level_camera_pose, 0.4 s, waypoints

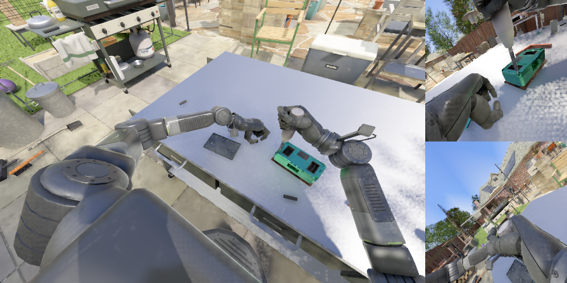R 171 338 346, -100 0 9, 9 -21 97, 0, tips 36 63 103, 20 35 73, 6 33 73, -9 28 70, -21 27 69. L 185 553 417, 37 91 -17, -91 33 -25, 1, tips 18 -35 106, 18 -59 108, 6 -43 74, -10 -40 66, -21 -39 59. Base. Head 36 50. Camera 589, -3 79 61, 100 4 0
R543585337400500509509479597000t500500500i500500500m500500500r500500500l500500500 L546638354537591483409533475001t500500500i500500500m500500500r500500500l500500500 B500500500 E500500

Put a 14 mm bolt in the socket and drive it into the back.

R542585336400500509509479597000t498511494i500509479m499508480r498512480l499514478 Ll500500499
